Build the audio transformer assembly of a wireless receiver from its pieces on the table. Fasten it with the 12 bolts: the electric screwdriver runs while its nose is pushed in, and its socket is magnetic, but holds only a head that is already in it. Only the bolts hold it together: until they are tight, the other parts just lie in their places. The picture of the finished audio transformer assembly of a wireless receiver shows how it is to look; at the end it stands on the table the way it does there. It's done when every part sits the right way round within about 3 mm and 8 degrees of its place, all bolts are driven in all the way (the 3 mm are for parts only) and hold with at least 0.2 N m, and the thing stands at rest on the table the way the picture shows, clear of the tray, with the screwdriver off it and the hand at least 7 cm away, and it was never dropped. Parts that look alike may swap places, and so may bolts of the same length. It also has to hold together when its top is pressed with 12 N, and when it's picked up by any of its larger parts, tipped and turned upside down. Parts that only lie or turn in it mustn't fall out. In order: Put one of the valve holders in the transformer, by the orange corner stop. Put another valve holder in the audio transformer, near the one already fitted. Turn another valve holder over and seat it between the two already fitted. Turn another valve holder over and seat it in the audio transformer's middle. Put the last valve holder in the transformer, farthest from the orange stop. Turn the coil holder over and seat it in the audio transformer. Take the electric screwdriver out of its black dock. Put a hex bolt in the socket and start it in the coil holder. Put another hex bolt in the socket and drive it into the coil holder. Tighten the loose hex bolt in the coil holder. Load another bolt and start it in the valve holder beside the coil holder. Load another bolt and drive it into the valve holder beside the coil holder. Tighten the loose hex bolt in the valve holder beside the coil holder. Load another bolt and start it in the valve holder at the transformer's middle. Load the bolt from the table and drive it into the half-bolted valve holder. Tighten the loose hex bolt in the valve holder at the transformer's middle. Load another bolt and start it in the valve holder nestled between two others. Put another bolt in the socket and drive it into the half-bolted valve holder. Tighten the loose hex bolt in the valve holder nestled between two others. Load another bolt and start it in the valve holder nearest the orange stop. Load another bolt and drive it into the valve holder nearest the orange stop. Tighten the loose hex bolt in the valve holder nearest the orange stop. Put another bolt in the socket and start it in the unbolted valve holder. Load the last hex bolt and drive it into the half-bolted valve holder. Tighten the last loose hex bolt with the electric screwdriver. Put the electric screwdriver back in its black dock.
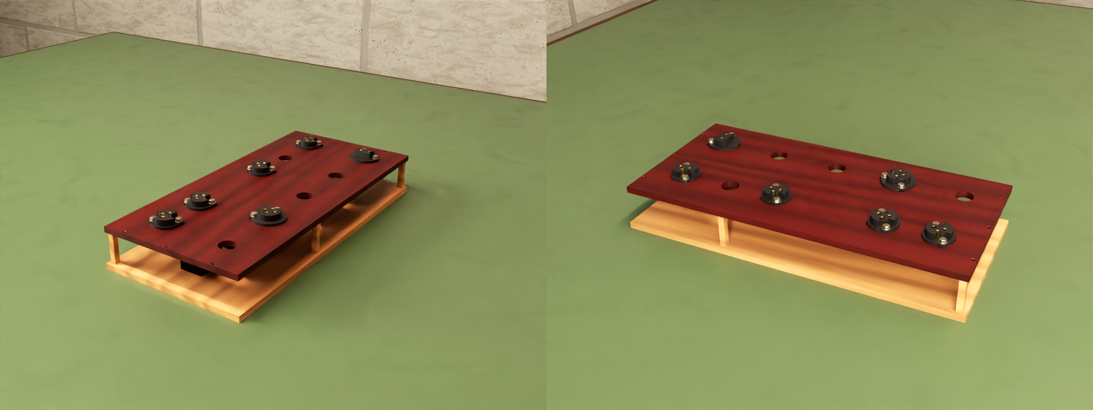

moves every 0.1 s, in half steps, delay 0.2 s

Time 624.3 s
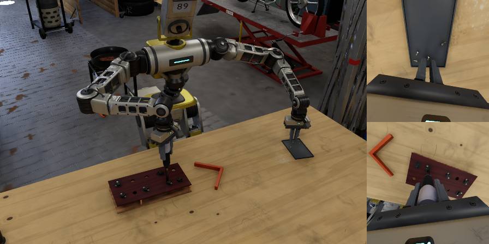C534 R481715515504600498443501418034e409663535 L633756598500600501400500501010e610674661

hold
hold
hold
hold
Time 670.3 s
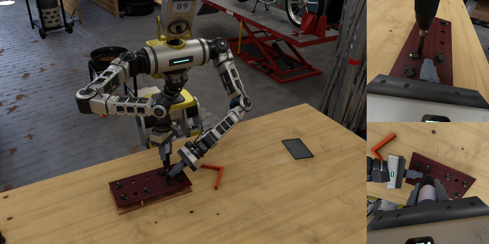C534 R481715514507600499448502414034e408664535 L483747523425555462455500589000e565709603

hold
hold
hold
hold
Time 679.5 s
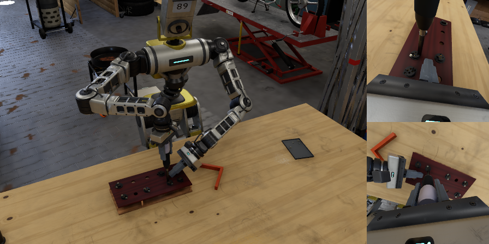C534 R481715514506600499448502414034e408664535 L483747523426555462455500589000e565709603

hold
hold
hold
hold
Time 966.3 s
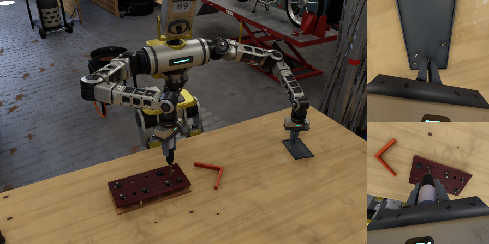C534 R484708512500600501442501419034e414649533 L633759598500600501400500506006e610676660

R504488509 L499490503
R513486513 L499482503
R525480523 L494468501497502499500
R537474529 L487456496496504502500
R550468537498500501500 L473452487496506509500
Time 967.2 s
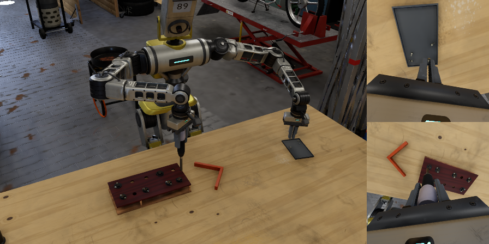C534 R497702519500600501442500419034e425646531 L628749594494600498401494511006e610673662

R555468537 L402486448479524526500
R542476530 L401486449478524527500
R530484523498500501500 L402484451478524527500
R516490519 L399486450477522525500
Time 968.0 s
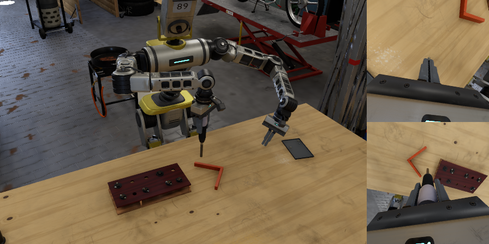C534 R516695530498600501442500419034e444642531 L588744571455587479418469549002e609681653

R498494505 L403484446471518523500
L406484447469518522500
L408486450468516521500
L408484450468514521500
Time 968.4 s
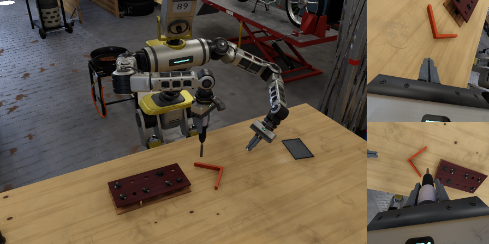C534 R516694530499600501442500419034e444642530 L569742560439574472431467564002e606689646

L408482450467514519500
L409482452465512520500
L410482454465510520500
L408480455465510520500
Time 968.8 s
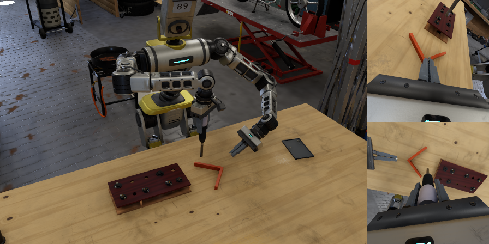C534 R516695530499600501442500418034e444642530 L547739546423553465446476581002e598699637

L409478456466508517500
L421480463471506514500
L439484472477504512500
L457488481482502509500
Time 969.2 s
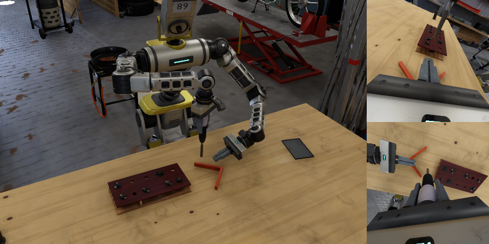C534 R516695530498600501442500418034e444642530 L527736535414531460455491589002e586710628

L470490490489500505500
L485492496495500503500
hold
hold
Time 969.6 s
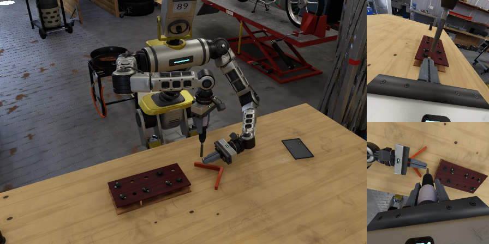C534 R516695530498600501442500418034e444642530 L517734530411519459458499591002e578714624

hold
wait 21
L497494504
L496490504
L494486505
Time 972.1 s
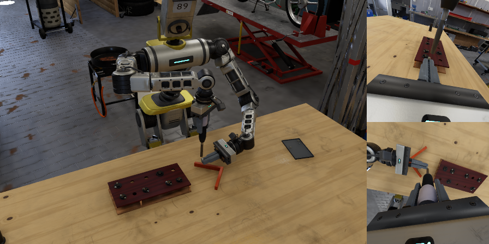C534 R516694530499600501442500418034e444642531 L517734530411519459458499591002e578715623

L493484508
L493482508
L496482504
L497482504
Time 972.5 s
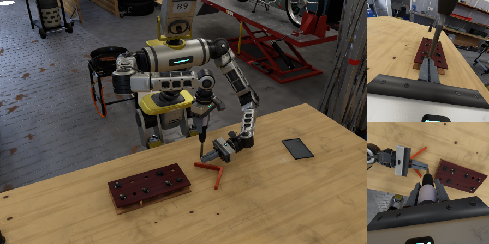C534 R516694530499600501442500418034e444642531 L516732530411519459458500591002e578714624

L497480504
L495480503
L495482503
hold
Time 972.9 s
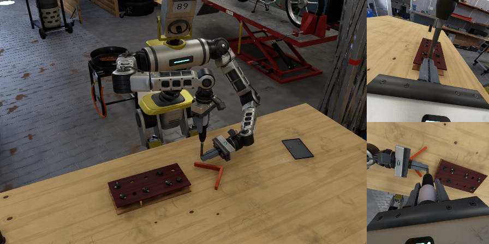C534 R516694530499600501442500419034e444641531 L516730530411520459458499591002e580713624

L497490504
L499494503
L499500503
L500500504
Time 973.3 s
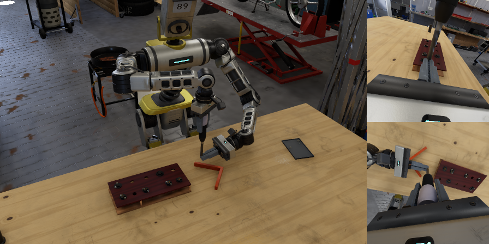C534 R516694530499600500442499418034e444641531 L515729530411520459458500591002e580713623

L498498505
hold
hold
hold
hold
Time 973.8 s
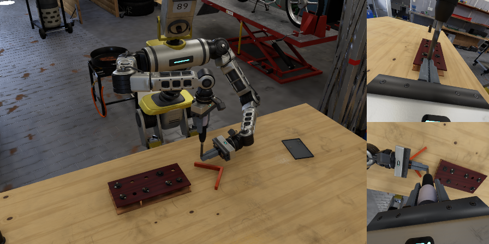C534 R516694530499600500442499418034e444641531 L516730530411519459458500591001e579714623

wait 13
L497496504499500498516
hold
hold
hold
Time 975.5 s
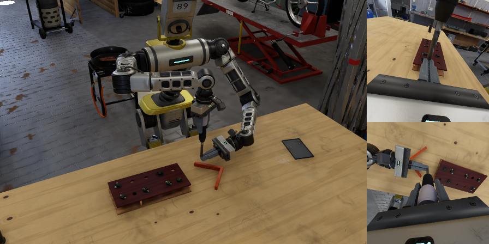C534 R516694530499600500442499419034e444641531 L515730530411519459458500591003e579713623

L500498504
L504498507
L507496510
R496494504 L519496515500500500500
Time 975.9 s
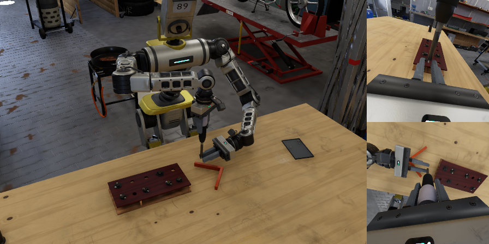C534 R516694530498600501442500418034e444642531 L516730530411519459458500591017e579713623

R493496504 L536496522502500499500
R484500495 L556498530506498495500
R472504485 L569502539512498492493
R456510475 L580506547519498488500
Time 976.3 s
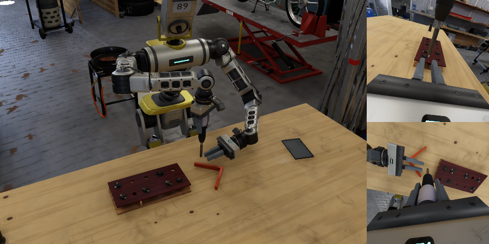C534 R515695530499600501442500418034e444642530 L522730533411521459458499591017e582713626

R442516469500500500500 L585506554525496483500
R435524463 L588504554529494478500
R436530463 L588508554531492478500
R447534471 L591510553531490478500
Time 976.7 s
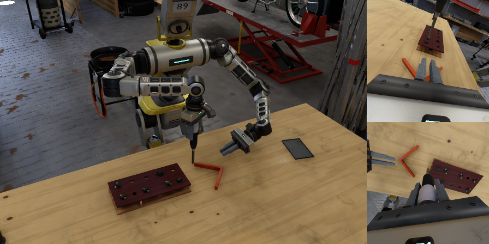C534 R505699523499600501442500419034e435644530 L540732543416537461454489588010e593706635

R462532481 L595512551529490478500
R477528494 L598514552529488478500
R491522500 L598514553530486476500
R497512504 L598512553528486475500
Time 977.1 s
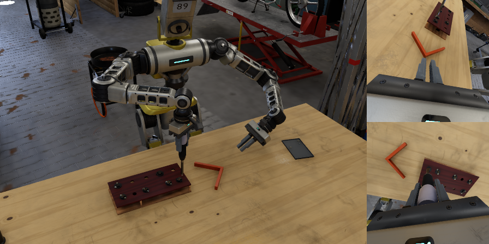C534 R495707516498600501442500419034e425649530 L561735553426558466445477580010e602695643

R498504505 L598510552528486475500
R498500505 L597510554528484475500
L598510556526482476500
L598510556525482474500
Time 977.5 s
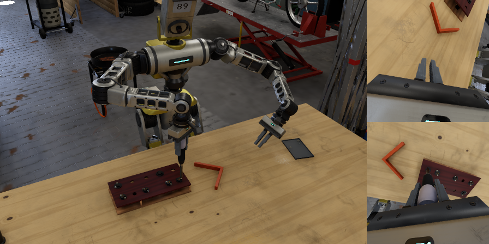C534 R495711516498600501442500419034e425651530 L583739564442577473432472567010e607686650

L598506553522482473500
L598506552522482473500
L596508553522480473500
L592512554520480472500
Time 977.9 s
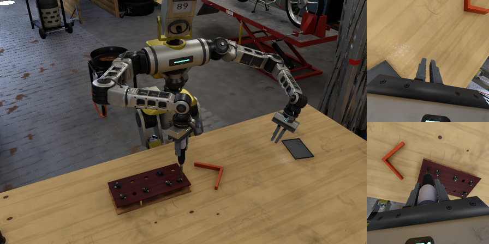C534 R495711516498600501442500419034e425651530 L605741576461590482418475551010e610679655

L589514556519480470500
L588514554517480471500
L587516548515480472500
L572522540511484477500
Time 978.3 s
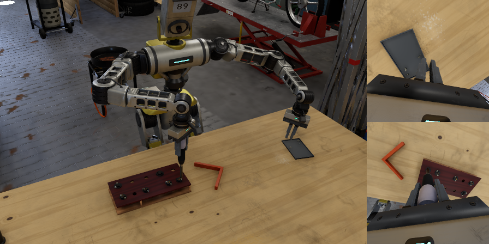C534 R495711516498600501442500419034e425651530 L625745587483598493407486535010e610676658

L552526532507488483500
L531530522504492489500
L515528512501496493500
L506522508
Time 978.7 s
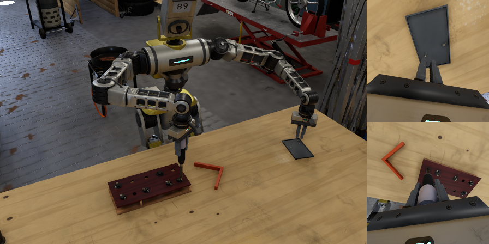C534 R495711516498600501442500419034e425651530 L640750595498600500403498523010e610676658

L501514506
L497506504
L497500504500500500500
L497496504
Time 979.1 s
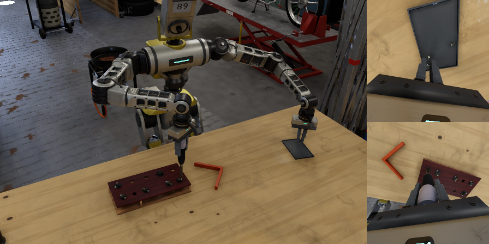C534 R495711516498600501442500419034e425651530 L641756596500600500403500522010e610678657

hold
hold
hold
hold
hold
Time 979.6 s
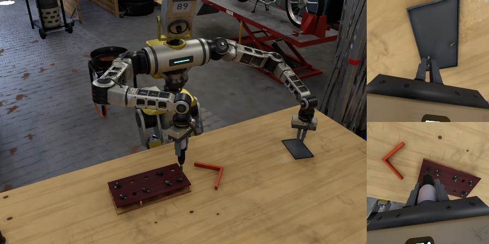C534 R495711516498600501442500419034e425651530 L641756596500600500403500522010e610678657

hold
hold
hold
hold
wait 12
